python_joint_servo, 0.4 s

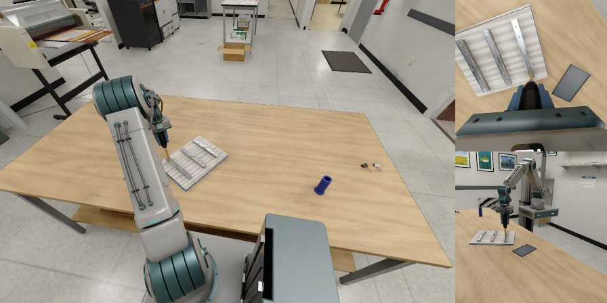R joints 54 46 -8 80 7 56 -20, 364 -516 165, -2 2 -100, 69 72 1, 29. Torso joints 534. Base. Head -80 47. Camera -63 71 785, 12 -67 -73, -98 -17 0
arm.servo_j([0.951, 0.802, -0.144, 1.400, 0.119, 0.971, -0.353])
arm.gripper.move(0.029)
torso.move(0.534)
base.move(0.000, 0.000, 0.000)
head.move(-1.395, 0.816)

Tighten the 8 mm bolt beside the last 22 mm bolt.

arm.servo_j([0.948, 0.809, -0.145, 1.406, 0.121, 0.958, -0.345])
arm.gripper.move(0.019)
